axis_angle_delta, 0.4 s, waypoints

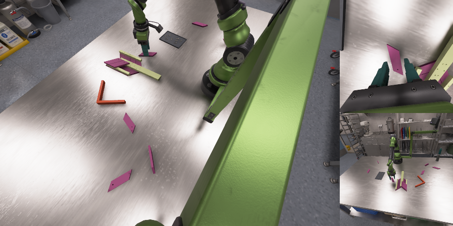R 438 5 791, 0 0 -100, -50 87 0, 42. Camera 11 450 1282, 21 -34 -92, -85 -52 0

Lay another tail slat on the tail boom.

position: -0.1 -0.2 -1.5; rotation: -0.86 0.45 0.25 0.1
